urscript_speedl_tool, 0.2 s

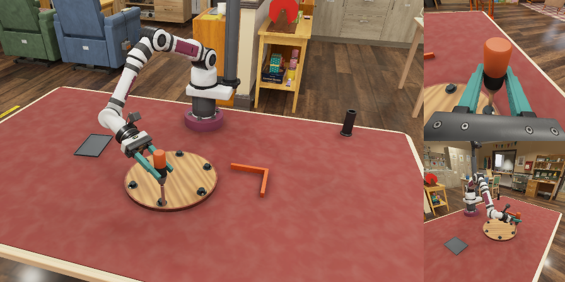R -130 576 735, 70 37 -61, -66 0 -75, 34. Camera 724, 1 54 84, 100 -1 0

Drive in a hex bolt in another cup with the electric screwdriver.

speedl(in_tool([-0.003, -0.002, 0.002, 0.00, 0.00, 0.00]), a=5)
rq_move(177)
